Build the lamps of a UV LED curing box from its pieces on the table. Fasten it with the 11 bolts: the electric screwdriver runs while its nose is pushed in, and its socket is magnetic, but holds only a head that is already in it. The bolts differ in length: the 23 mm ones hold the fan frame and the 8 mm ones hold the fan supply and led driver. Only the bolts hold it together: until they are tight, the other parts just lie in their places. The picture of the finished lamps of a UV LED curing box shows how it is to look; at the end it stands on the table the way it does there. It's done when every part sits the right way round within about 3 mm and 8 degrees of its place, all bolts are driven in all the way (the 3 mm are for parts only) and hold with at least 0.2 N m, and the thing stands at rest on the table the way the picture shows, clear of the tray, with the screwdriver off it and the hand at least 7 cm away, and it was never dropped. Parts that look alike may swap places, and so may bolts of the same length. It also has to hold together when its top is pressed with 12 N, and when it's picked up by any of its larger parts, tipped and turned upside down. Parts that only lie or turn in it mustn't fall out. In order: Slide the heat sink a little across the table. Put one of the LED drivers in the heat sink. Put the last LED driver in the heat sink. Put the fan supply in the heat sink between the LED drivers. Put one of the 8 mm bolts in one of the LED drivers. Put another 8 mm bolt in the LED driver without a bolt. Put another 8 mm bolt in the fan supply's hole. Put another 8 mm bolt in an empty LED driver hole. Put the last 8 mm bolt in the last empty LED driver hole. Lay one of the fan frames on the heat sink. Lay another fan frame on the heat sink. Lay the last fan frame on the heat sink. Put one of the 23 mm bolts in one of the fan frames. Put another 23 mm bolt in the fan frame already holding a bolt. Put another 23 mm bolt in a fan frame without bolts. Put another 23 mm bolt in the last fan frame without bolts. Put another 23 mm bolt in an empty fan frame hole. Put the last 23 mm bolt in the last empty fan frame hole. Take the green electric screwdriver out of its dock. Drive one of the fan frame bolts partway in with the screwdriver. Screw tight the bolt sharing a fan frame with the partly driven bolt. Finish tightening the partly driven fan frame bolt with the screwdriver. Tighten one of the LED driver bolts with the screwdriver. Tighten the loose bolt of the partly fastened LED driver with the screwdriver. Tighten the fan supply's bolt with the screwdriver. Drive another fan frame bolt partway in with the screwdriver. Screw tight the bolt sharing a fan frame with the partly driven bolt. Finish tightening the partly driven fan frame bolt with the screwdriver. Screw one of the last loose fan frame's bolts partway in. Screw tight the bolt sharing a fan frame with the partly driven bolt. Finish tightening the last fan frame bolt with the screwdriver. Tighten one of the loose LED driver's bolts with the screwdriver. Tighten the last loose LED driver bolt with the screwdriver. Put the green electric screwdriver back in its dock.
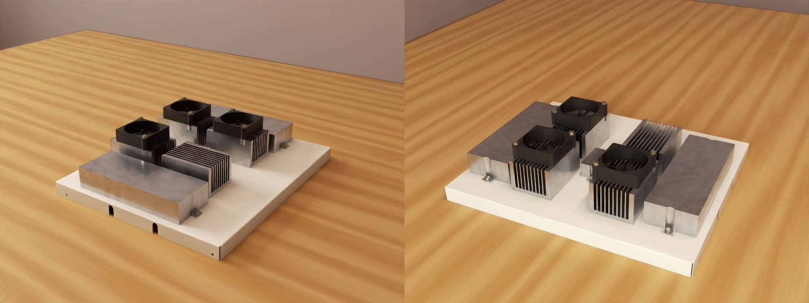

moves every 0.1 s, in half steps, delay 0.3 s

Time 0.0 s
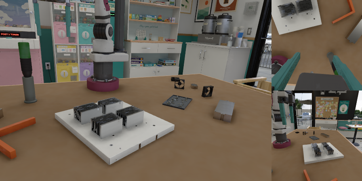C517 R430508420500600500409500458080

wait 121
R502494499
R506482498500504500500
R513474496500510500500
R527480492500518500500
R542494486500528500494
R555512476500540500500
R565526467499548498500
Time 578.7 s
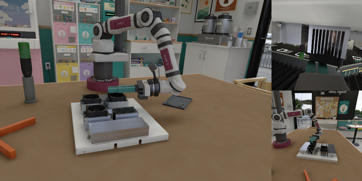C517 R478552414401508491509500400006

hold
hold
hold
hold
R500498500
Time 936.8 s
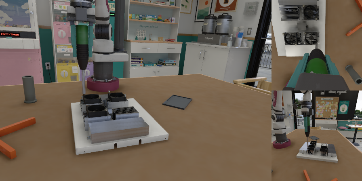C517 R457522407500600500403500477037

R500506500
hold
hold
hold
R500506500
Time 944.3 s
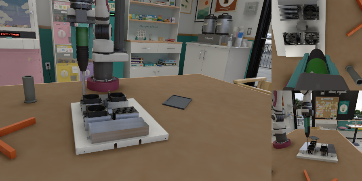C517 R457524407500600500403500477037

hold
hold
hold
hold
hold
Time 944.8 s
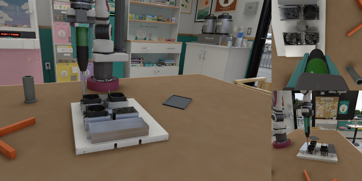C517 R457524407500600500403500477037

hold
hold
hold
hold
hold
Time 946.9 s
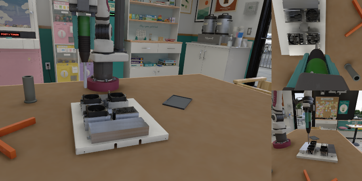C517 R460515405500600500403500477037

R519522488
R510520497
R502514501
hold
hold
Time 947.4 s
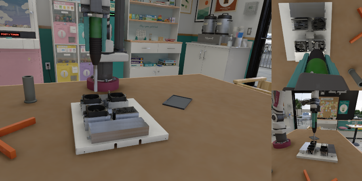C517 R469517400500600500403500477037

hold
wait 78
R502498501
R507500502
R511500503
R511502501
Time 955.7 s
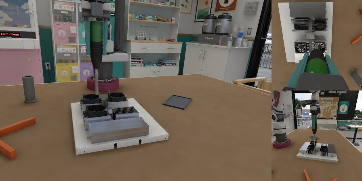C517 R470519400500600500403500477037

R511502501
R506502500
R504502501
R500502500
hold
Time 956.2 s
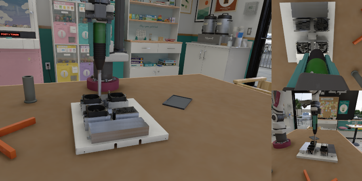C517 R472520400500600500403500477037

R498500501
R500502500
R500502500
R500504500
R500508500
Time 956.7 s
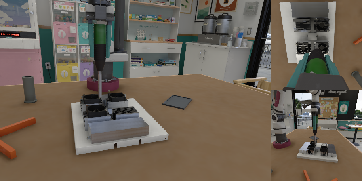C517 R472521400500600500403500477037

R502508499
R502510499
R500510500
hold
hold
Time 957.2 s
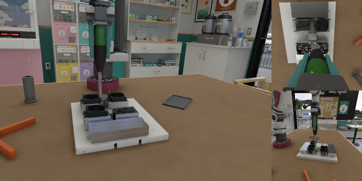C517 R472522400499600500403499477037

hold
hold
hold
hold
R500506500
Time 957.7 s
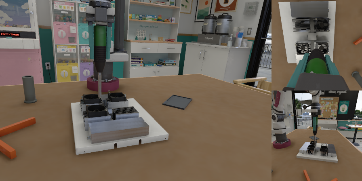C517 R472522400499600500403499477037

R500508500
hold
hold
hold
hold
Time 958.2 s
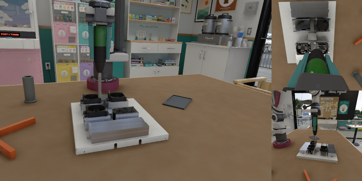C517 R472523400499600500403500477037

hold
hold
hold
hold
hold
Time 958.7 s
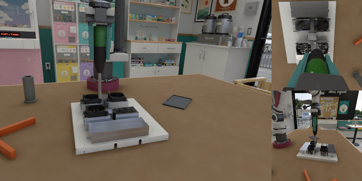C517 R472523400499600500403500477037

R500506500
R500508500
hold
hold
hold
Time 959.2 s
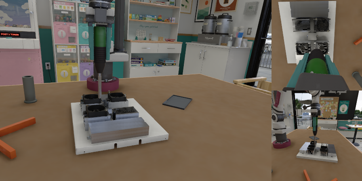C517 R472523400499600500403500477037

hold
R500506500
hold
hold
hold
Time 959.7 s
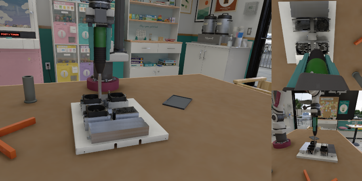C517 R472523400500600500403500477037

hold
R500508500
hold
hold
hold
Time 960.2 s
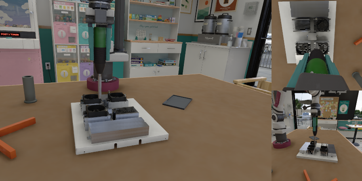C517 R472523400500600500403500476037

R502508499
hold
hold
R500508500
hold
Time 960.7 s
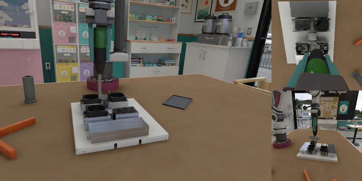C517 R472524400499600500403499477037

hold
hold
hold
hold
hold
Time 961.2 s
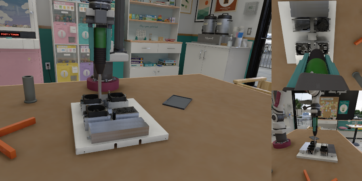C517 R472524400499600500403499477037

hold
hold
hold
hold
hold
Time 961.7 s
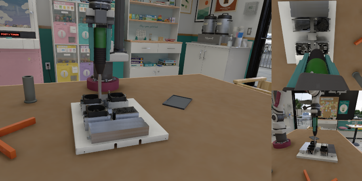C517 R472524400499600500403499477037

hold
hold
hold
hold
hold
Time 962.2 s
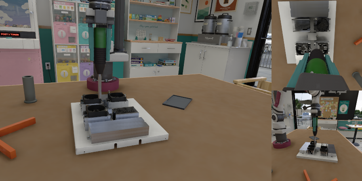C517 R472524400499600500403499477037

hold
hold
hold
hold
hold
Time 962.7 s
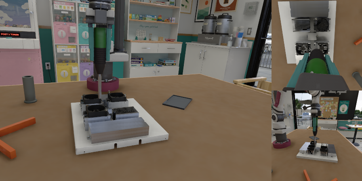C517 R472524400499600500403499477037

R500506500
R500500500
R500494500
R501490502
R502488501
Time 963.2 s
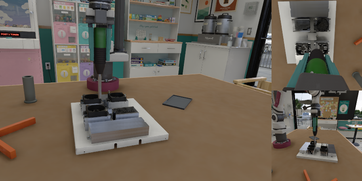C517 R472524400499600500403500477037

R502484499
R502478499
R502470501
R510464514
R521466536
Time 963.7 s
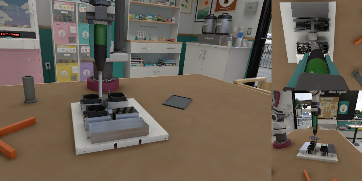C517 R472521400500600500403500477037

R529474552
R534486559
R529500556
R521514544
R512522528
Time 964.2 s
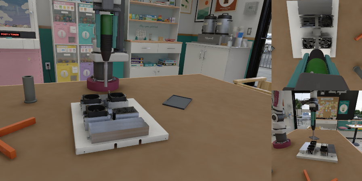C517 R477514408500600499403499477037

R506522513
R501514504
R500506500
hold
hold
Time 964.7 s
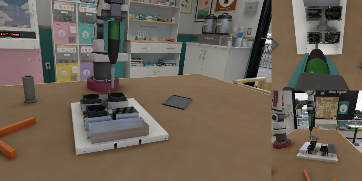C517 R481518416500600500403500477037

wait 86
R494498500
R489498497
R488500495
R490500495
R493502496
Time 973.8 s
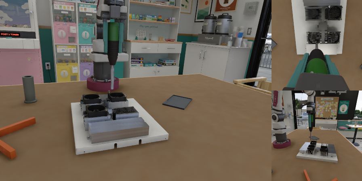C517 R480519416500600500403500477037

hold
R498500501
R498500501
R500502500
R499504498
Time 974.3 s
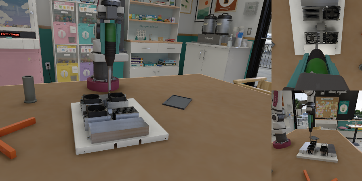C517 R478520415500600500403500477037

R500504500
R500502500
R501506502
R501510502
R500512500
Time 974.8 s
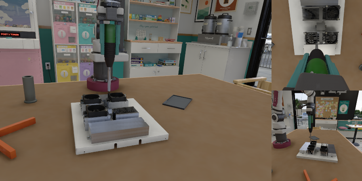C517 R478520415500600500403500477037

R499512498
hold
hold
hold
hold
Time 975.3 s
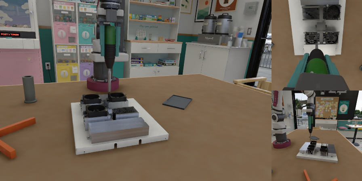C517 R478522415500600500403500477037

hold
hold
R500506500
hold
R500506500
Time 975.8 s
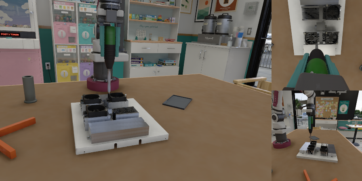C517 R478522415500600501403500477037

hold
R500506500
hold
hold
hold
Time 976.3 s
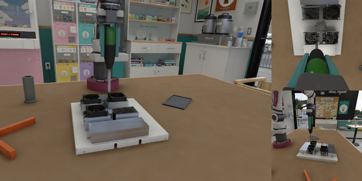C517 R478522415500600500403500477037

hold
R500506500
hold
hold
hold
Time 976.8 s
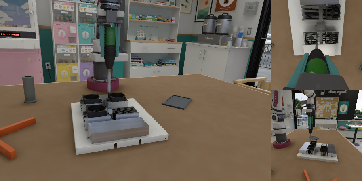C517 R478522415500600500403500477037

hold
hold
R498502501
R498498501
R498494501
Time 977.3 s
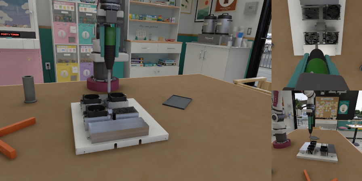C517 R478522415500600500403500477037

R500492500
R500492500
hold
hold
hold
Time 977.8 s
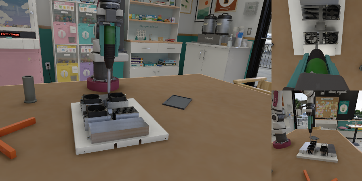C517 R478521415500600500403500477037

hold
hold
hold
hold
hold
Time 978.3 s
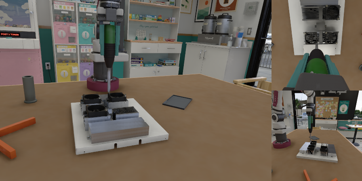C517 R478521415500600500403500477037

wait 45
R500490500
R502476499
R512468490
R525468478
R539476470
R551486469
R549500474
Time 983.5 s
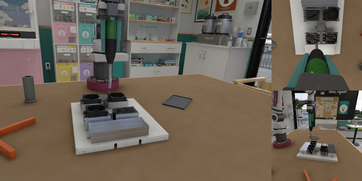C517 R479517413500600500403500477037

R534512482
R520518490
R507518496
R502512499
hold
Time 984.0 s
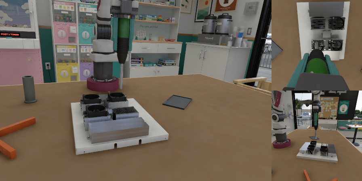C517 R490517407500600500403500477037

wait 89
R502498501
R507498502
R510500505
R512502505
R510502505
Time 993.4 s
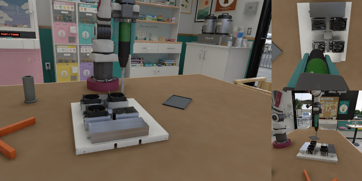C517 R490519407500600500403500477037

R507502504
hold
R502502499
R500502500
R500502500
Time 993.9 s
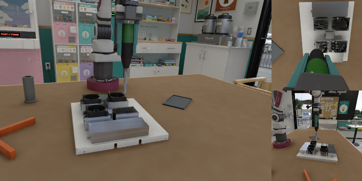C517 R493519408500600500403500477037

R500500500
R500502500
R498504501
R498508501
R500510500
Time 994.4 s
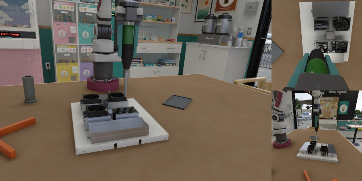C517 R493520408500600500403500477037

R500510500
R498510501
hold
R501508502
hold
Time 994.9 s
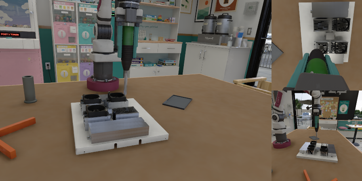C517 R493521408499600499403499477037

hold
hold
R498506499
R498508499
hold
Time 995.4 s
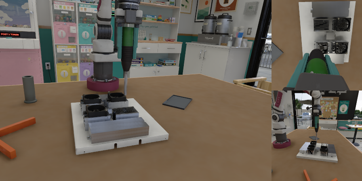C517 R493522408500600500403500477037

R499508498
hold
hold
R498508501
hold
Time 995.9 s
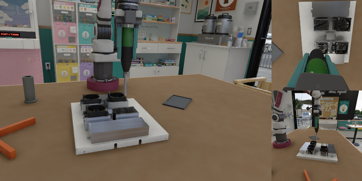C517 R493522408500600500403500477037

hold
hold
hold
hold
hold
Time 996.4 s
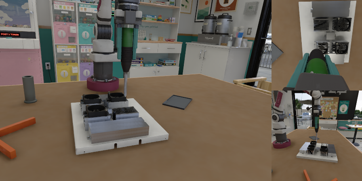C517 R493523408500600500403501477037

R500508500
hold
hold
R498508501
hold
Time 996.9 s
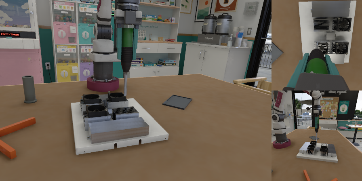C517 R493523408500600500403500477037

R498510499
hold
R500508500
hold
hold
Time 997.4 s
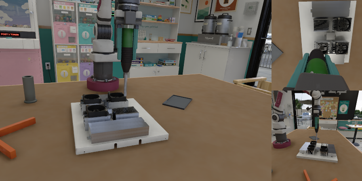C517 R493523408500600500403501477037

R498508499
hold
R498510501
hold
R500508500
